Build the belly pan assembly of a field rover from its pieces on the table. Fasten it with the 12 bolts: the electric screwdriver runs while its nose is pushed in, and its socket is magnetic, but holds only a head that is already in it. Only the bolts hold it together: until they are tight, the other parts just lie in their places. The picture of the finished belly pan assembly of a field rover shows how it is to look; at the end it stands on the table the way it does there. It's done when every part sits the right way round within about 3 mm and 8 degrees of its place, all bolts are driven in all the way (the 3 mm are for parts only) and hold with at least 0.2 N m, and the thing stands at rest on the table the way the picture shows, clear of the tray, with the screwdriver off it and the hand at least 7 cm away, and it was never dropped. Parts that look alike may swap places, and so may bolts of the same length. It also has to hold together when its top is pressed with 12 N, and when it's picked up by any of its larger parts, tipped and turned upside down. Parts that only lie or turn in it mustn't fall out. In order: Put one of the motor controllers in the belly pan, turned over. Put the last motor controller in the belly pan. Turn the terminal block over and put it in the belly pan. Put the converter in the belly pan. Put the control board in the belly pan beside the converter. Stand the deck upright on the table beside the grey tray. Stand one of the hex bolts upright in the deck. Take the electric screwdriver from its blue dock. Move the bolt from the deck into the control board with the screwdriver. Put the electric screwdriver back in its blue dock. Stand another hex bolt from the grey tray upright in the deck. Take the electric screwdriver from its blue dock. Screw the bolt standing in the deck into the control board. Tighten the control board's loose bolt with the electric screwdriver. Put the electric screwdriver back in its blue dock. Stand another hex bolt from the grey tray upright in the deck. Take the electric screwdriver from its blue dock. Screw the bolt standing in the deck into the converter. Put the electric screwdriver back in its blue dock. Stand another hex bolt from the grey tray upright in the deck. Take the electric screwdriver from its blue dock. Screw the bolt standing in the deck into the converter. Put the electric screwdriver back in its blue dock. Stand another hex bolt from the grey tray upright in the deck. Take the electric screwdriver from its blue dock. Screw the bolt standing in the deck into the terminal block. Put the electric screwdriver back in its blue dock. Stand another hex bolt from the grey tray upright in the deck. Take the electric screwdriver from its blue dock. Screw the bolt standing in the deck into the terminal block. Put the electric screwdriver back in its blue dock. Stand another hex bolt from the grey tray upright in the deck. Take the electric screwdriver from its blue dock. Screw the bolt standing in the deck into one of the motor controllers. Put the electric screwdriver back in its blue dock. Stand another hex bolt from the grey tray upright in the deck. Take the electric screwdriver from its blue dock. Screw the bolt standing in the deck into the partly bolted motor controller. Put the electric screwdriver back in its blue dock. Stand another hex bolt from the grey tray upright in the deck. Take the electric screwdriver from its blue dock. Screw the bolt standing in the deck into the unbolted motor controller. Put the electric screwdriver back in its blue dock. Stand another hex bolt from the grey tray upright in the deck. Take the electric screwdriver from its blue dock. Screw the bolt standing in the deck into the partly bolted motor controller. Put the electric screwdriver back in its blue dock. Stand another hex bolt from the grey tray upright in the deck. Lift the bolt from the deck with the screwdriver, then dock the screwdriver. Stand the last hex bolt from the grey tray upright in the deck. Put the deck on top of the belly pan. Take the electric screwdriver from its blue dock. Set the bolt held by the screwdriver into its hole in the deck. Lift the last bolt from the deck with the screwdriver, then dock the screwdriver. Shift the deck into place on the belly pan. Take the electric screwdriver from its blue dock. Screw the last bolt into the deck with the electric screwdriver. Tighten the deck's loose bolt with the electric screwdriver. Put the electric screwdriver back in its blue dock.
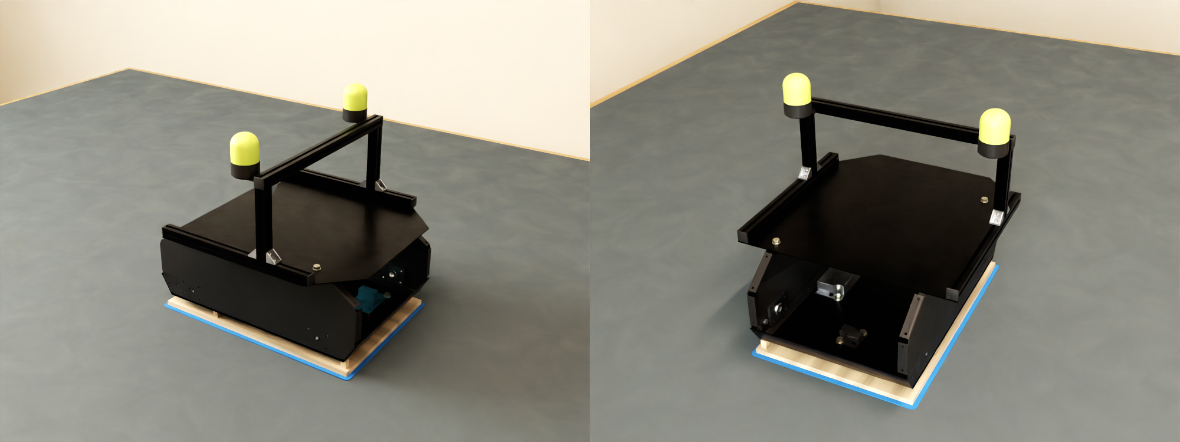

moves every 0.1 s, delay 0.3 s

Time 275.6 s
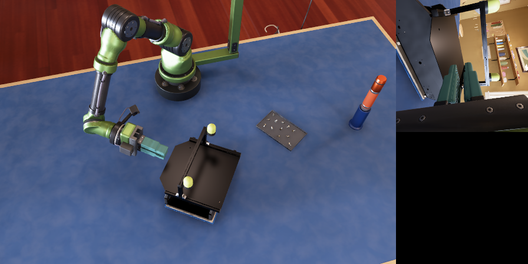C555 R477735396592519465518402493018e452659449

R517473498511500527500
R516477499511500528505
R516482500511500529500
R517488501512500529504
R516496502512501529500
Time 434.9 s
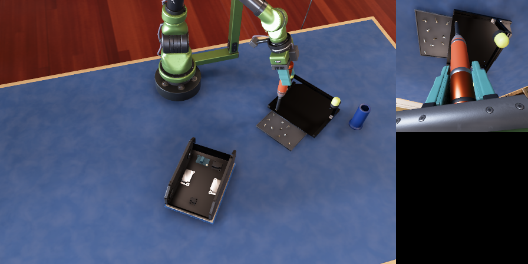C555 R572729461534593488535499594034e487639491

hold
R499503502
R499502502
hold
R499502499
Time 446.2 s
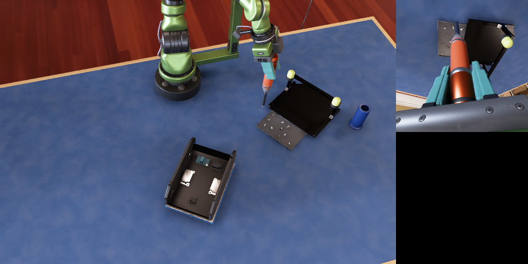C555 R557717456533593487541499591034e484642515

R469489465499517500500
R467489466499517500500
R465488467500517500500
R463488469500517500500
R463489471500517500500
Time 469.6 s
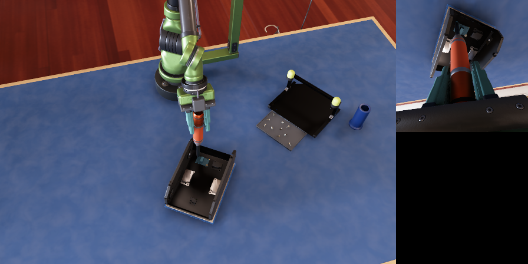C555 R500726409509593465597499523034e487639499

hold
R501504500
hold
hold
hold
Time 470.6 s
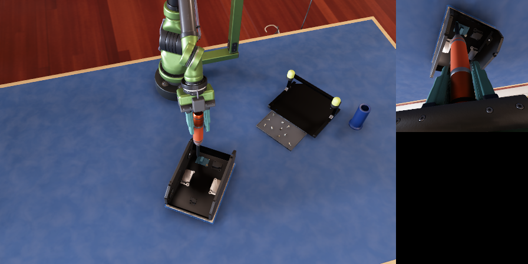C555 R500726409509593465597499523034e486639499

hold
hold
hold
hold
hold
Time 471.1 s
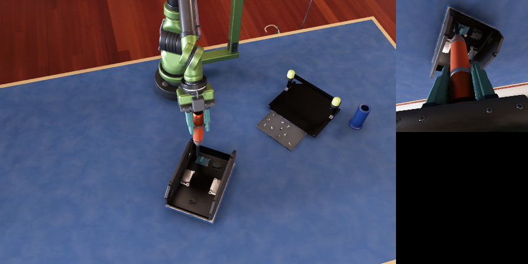C555 R500726409509593465597499523034e487639499

hold
hold
hold
hold
hold
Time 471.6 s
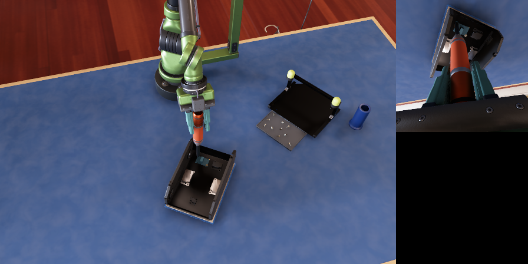C555 R500726409509593465597499523034e487639499

hold
hold
hold
hold
hold
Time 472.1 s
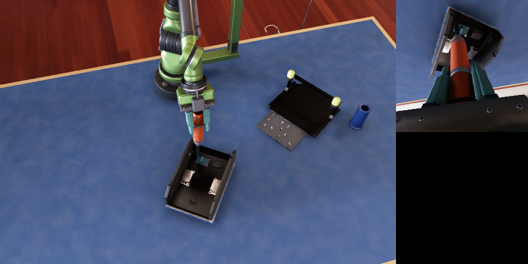C555 R500726409509593465597499523034e487639499

hold
hold
hold
hold
hold
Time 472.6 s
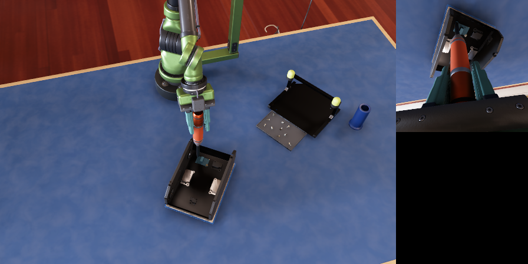C555 R500726409509593465597499523034e487639499

hold
hold
hold
hold
hold
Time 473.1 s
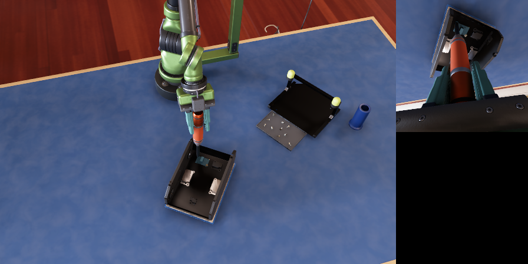C555 R500726409509593465597499523034e487639499

hold
hold
hold
hold
hold
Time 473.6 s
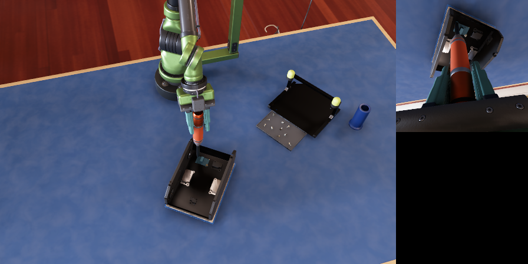C555 R500726409509593465597499523034e487639499

hold
hold
hold
hold
hold
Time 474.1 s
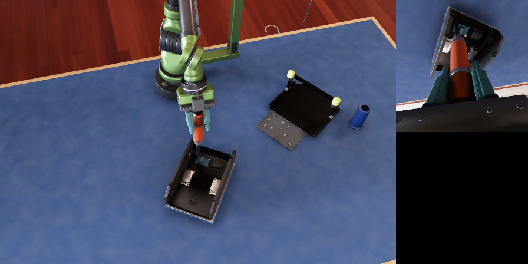C555 R500726409509593465597499523034e487639499

hold
hold
hold
hold
hold
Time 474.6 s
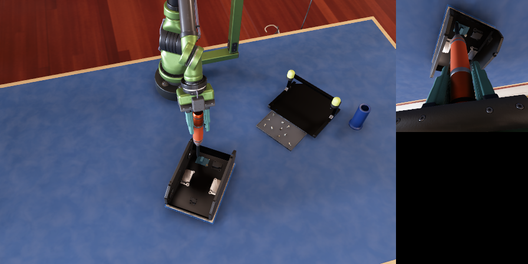C555 R500726409509593465597499523034e487639499

hold
hold
hold
hold
hold
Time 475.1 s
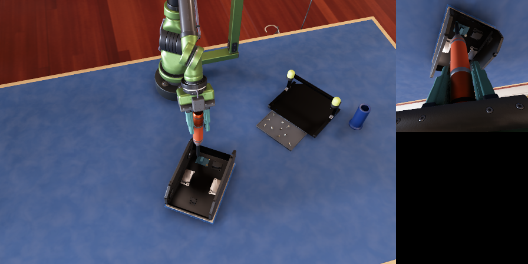C555 R500726409509593465597499523034e487639499

hold
hold
hold
hold
hold
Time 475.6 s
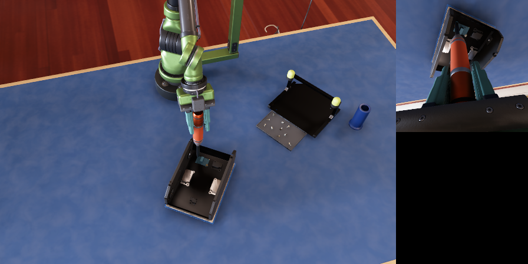C555 R500726409509593465597499523034e487639499

hold
hold
hold
hold
R500502500
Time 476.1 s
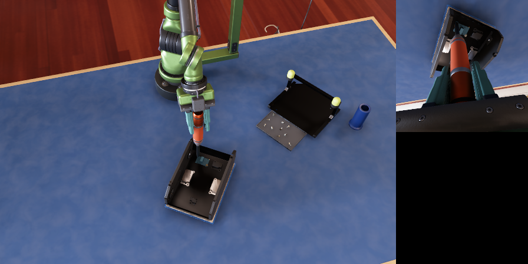C555 R500726409509593465597499523034e487639499

R500500500
R500498500
R500497500
R500497500
R500495500
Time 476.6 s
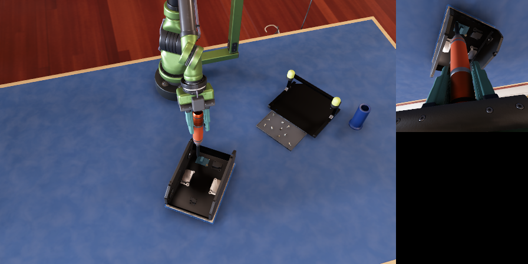C555 R500726409509593465597499523034e487639499

R501494500
R501494500
R500495500
hold
hold
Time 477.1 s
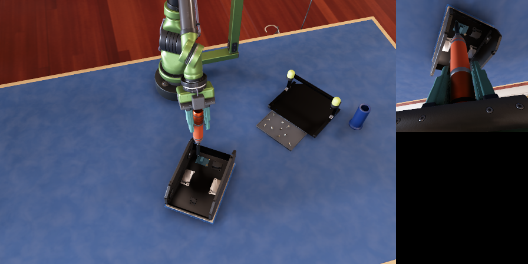C555 R500724409509593466597499523034e487639500

hold
hold
hold
hold
hold
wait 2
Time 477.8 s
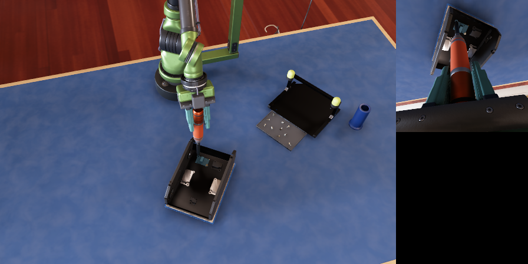C555 R500723409509593466597499523034e487639501

hold
hold
hold
hold
hold
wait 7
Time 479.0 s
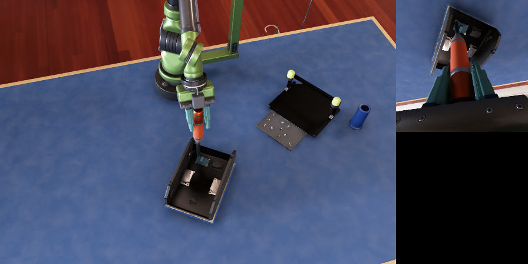C555 R500723409509593466597499523034e487639501

hold
hold
hold
hold
hold
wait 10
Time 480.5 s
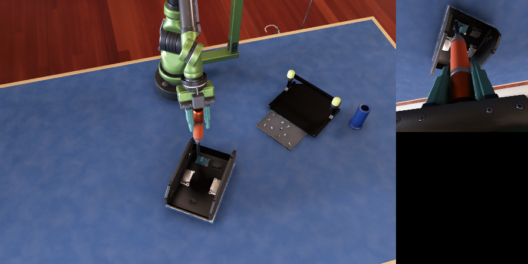C555 R500723409509593466597499523034e487639501

hold
hold
hold
hold
hold
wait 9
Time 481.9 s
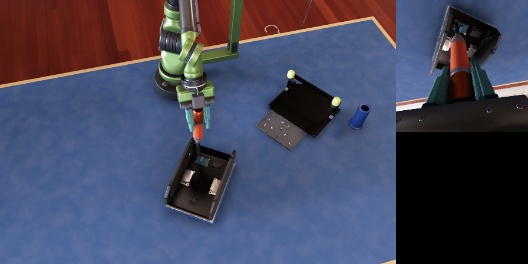C555 R500723409509593466597499523034e487639501

hold
hold
hold
hold
hold
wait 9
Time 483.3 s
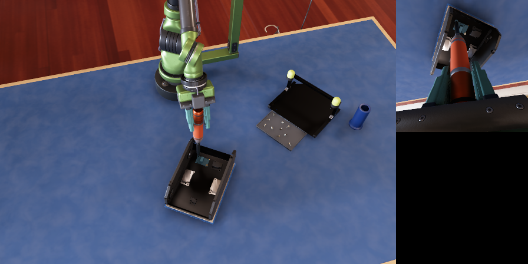C555 R500723409509593466597499523034e487639501

hold
hold
hold
hold
hold
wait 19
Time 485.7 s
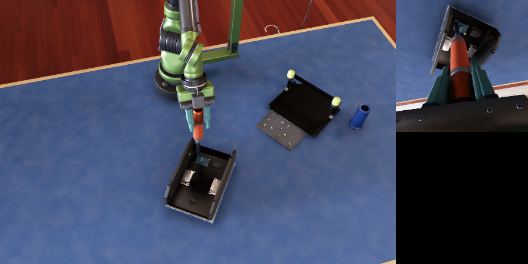C555 R500723409509593466597499523034e487639501

hold
hold
hold
hold
hold
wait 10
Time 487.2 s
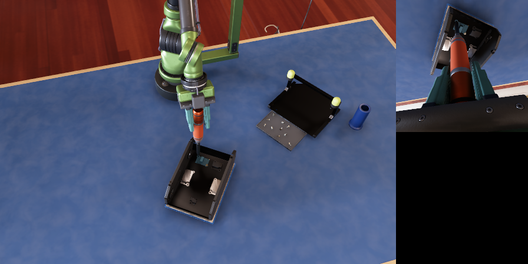C555 R500723409509593466597499523034e487639501

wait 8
R501501500
hold
R501501500
R500500500
hold
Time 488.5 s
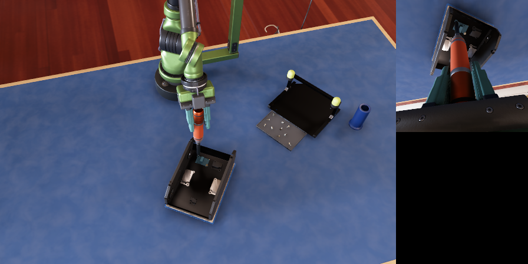C555 R501723409509593465597499523034e487639500

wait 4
R499498500
hold
R500499500
hold
hold
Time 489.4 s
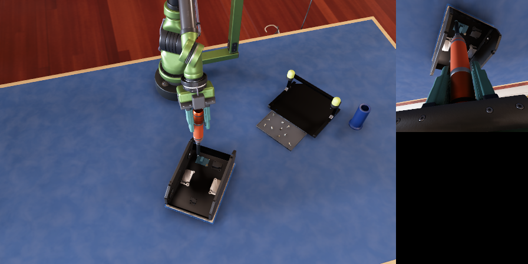C555 R500724409509593466597499523034e487639500

hold
R500500500
R500501500
R500502500
hold
R500501500
R500501501
hold
